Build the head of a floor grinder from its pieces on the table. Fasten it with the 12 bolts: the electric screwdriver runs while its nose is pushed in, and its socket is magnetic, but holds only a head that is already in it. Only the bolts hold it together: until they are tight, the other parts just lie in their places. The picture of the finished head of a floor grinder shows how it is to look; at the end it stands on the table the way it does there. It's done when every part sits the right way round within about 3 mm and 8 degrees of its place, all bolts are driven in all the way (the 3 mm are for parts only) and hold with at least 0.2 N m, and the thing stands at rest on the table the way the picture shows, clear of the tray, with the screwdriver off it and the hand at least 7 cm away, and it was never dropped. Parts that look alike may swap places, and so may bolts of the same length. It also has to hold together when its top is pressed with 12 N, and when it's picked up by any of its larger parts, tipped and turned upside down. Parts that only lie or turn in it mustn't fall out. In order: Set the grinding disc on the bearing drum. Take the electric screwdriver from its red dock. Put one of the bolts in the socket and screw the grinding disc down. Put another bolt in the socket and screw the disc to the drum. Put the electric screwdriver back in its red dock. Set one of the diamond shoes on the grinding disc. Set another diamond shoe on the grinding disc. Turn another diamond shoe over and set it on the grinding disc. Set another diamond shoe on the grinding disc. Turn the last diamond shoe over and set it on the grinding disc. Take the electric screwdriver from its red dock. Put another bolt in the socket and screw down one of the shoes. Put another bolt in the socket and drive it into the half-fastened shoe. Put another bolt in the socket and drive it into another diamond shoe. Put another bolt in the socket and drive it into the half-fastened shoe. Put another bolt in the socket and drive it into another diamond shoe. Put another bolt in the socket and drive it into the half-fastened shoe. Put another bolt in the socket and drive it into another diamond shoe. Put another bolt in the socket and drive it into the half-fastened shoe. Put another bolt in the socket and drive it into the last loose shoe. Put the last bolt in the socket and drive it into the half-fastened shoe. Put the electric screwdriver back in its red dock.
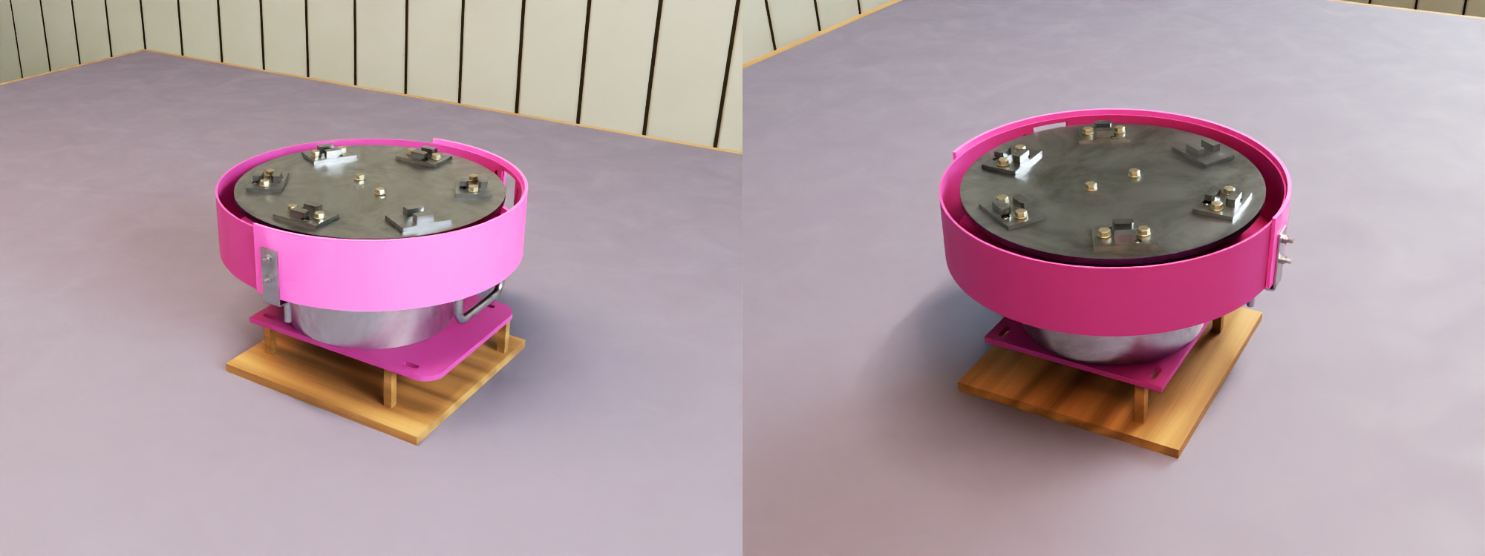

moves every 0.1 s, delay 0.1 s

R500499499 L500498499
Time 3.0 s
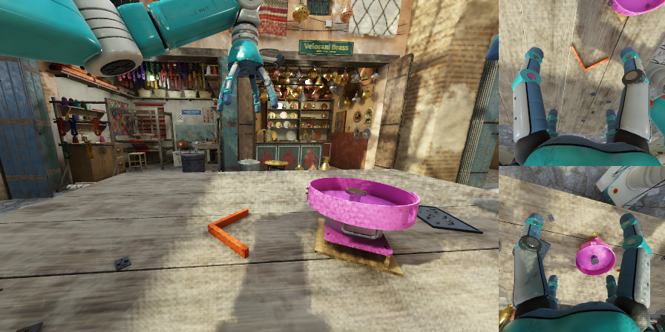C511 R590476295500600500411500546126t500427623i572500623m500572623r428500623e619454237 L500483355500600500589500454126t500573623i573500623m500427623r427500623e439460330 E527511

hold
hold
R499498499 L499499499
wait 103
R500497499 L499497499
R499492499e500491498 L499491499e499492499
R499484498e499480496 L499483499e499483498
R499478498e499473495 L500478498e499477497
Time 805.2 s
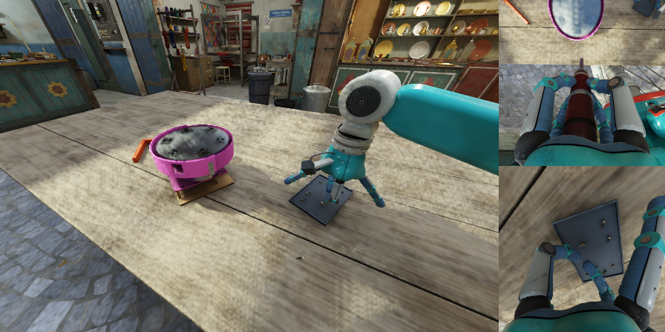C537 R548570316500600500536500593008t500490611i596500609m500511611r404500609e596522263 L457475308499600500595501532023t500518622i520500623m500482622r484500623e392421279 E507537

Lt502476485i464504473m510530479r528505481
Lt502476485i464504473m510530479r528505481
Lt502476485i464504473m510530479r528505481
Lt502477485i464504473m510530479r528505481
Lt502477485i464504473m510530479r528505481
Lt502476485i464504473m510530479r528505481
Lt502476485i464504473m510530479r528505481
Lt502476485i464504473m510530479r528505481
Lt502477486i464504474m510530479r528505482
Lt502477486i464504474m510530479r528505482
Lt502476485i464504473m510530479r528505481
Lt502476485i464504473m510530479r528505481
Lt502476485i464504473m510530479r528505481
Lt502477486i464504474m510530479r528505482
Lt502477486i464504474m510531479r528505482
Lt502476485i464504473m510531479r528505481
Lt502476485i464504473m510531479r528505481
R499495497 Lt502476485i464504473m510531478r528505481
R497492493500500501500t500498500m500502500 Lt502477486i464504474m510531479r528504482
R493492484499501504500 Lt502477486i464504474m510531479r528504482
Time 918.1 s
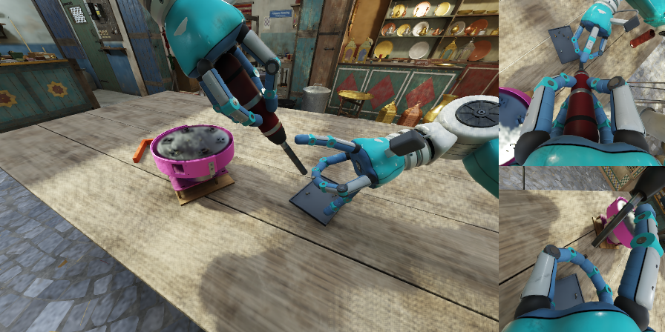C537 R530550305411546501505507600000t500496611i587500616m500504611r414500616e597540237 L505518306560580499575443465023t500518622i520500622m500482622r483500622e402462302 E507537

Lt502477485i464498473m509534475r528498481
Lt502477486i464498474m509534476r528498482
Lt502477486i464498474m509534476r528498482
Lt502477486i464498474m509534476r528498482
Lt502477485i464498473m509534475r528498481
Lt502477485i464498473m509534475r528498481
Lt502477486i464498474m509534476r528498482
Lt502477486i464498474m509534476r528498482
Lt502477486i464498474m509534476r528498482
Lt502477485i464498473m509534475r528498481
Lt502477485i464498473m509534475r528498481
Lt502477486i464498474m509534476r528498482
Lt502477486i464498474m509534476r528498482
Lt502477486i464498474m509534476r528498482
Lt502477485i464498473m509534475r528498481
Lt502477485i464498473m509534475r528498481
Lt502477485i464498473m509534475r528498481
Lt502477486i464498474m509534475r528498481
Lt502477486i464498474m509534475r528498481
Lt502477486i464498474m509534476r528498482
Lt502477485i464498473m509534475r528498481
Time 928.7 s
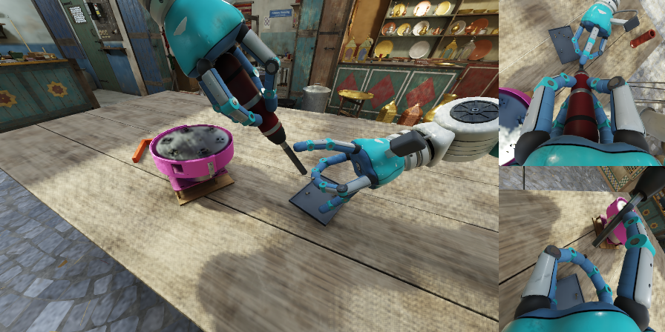C537 R530550305411546501505508600000t500496611i575500622m500504612r424500622e625506253 L505518306560580499575443465023t500518622i520500622m500482622r483500622e402463301 E507537

Lt502477486i464498474m508534475r529498480
Lt502477486i464498474m508534475r529498480
Lt502477486i464498474m508534475r529498480
Lt502477486i464498474m508534475r529498480
R500498499500500499500 Lt502477486i464498474m508534475r529498480
L500497499500501500500t502477486i464498474m508534475r529498480
R500497500499501499500 L501497500501501500500t502477486i464498474m508534475r529498480
R499497500497502497500e501490506 L503498500502502500500t502477486i464498474m508534475r529498480
R499496500495503496500 L504497499t502477486i464498474m508534475r529498480
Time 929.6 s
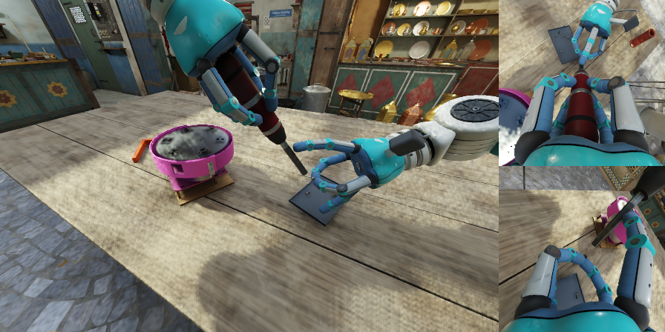C537 R530550305412547501505508600000t500496611i575500622m500504612r424500622e625505254 L505518306560580499574444464023t500518622i520500622m500482622r483500622e402463302 E507537

R499496500495503496500 L505497499t502477486i464498474m508534475r529498480
R500496500495503496500 L505497498500501500500t502477486i464498474m508534475r529498480
R500495500496502497500 L503497498t502477486i464498474m508534475r529498480
R500496500498501498500 L501496499t502477486i464498474m508534475r529498480
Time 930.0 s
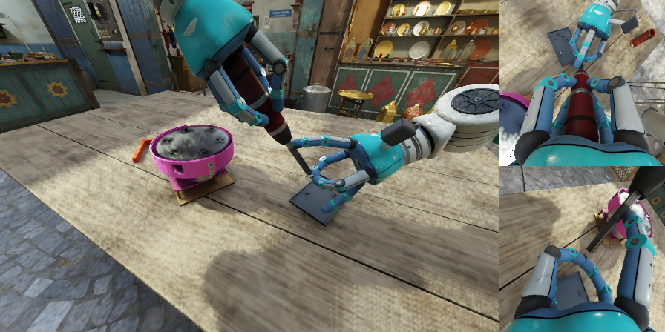C537 R530549306415552501511515598000t500496611i575500622m500504612r424500622e626500257 L507518306560580498574444462023t500518622i520500622m500482622r483500622e404463302 E507537

R500498499 Lt502477486i464498474m508534475r529498480
R500499499 Lt502477486i464498474m508534475r529498480
L500498499t502477486i464498474m508534475r529498480
Lt502477486i464498474m508534475r529498480
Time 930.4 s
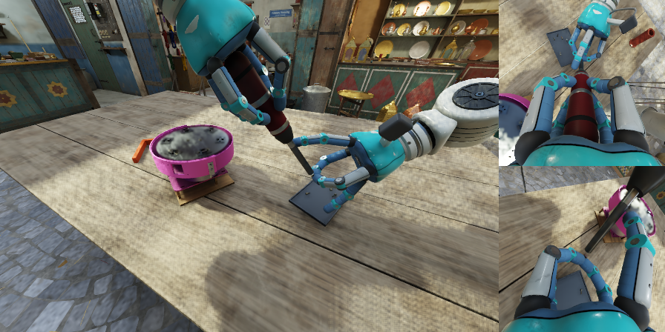C537 R530549306416554501512517598000t500496611i575500622m500504612r424500622e626499258 L507518306560580498574444462023t500518622i520500622m500482622r483500622e404463303 E507537

Lt502477486i464498474m508534475r529498480
Lt502477486i464498474m508534475r529498480
Lt502477486i464498474m508534475r529498480
Lt502477486i464498474m508534475r529498480
Lt502477486i464498474m508534475r529498480
L500497499t502477486i464498474m508534475r529498480
Lt502477486i464498474m508534475r529498480
Lt502477486i464498474m508534475r529498480
Lt502477486i464498474m508534475r529498480
Lt502477486i464498474m508534475r529498480
Lt502477486i464498474m508534475r529498480
L500499499t502477486i464498474m508534475r529498480
L501501500t502477486i464498474m508534475r529498480
L502502500t502477486i464498474m508534475r529498480
L502501499t502477486i464498474m508534475r529498480
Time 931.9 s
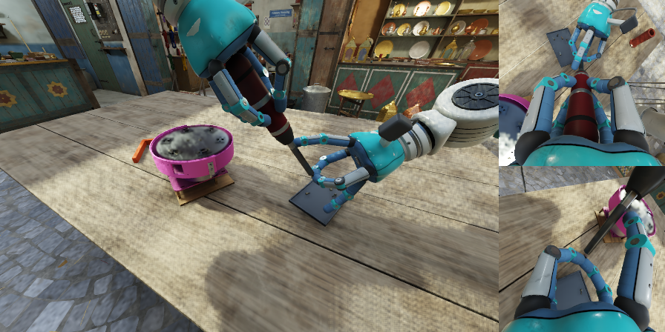C537 R530549306416554501512517598000t500496611i575500622m500504612r424500622e626499258 L508519306560580498574444462023t500518622i520500622m500482622r483500622e405463303 E507537

R500497499 L501500499t502477486i464498474m508534475r529498480
L501499500t502477486i464498474m508534475r529498480
Rt500506495i501500500m500491493r499500500 Lt502477486i464498475m508534475r529498480
Rt500504497i505500498m500494495r496500498 L501497500t502477486i464498475m508534475r529498480
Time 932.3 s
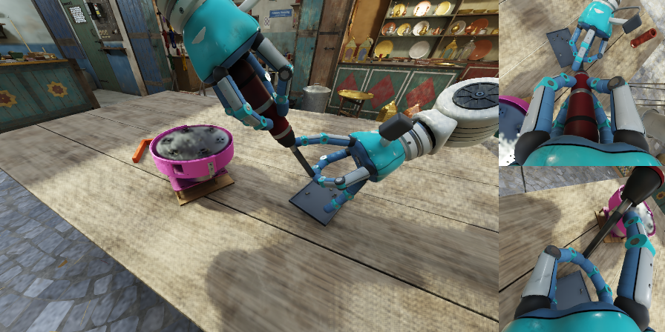C537 R530548306416554501512517598000t500496611i575500622m500504612r424500622e626499258 L509520306560580498574444462023t500518622i520500622m500482622r483500622e406464303 E507537

Ri507500497r493500496 Lt502477486i464498474m508534475r529498480
Ri508500496r492500496 L500497500t502477486i464498474m508534475r529498480
Ri506500496r493500496 Lt502477486i464498474m508534475r529498480
Ri505500497 Lt502477486i464498474m508534475r529498480
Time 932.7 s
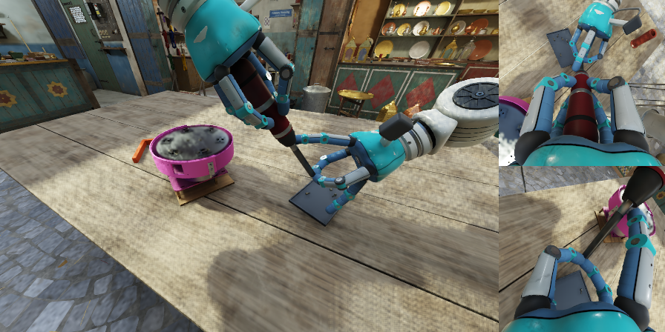C537 R530548306416554501512517598000t500496611i581500619m500504612r419500619e626499258 L509520307560580498574444462023t500518622i520500622m500482622r483500622e406464303 E507537

Rr498500498 Lt502477486i464498474m508534475r529498480
Rr498500499 Lt502477486i464498474m508534475r529498480
Lt502477486i464498474m508534475r529498480
Lt502477486i464498474m508534475r529498480
Lt502477486i464498474m508534475r529498480
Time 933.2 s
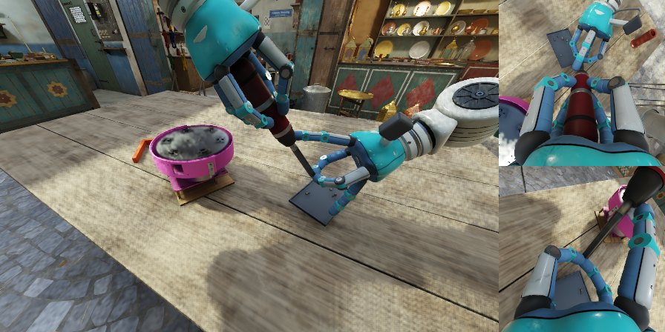C537 R530548306416554501512517598000t500496611i586500616m500504612r413500616e626499258 L509520307560580498574444462023t500518622i520500622m500482622r484500622e406464303 E507537

Lt502477486i464498474m508534475r529498480
Rr499500499 Lt502477486i464498474m508534475r529498480
Lt502477486i464498474m508534475r529498480
Rr500500499 Lt502477486i464498474m508534475r529498480
L500498499498496500500t502477486i464498474m508534475r529498480
L500498499494492500500t502477486i464498474m508534475r529498480
L501498499489485500500t502477486i464498474m508534475r529498480
L501498499483477500500t502477486i464498474m508534474r529498480
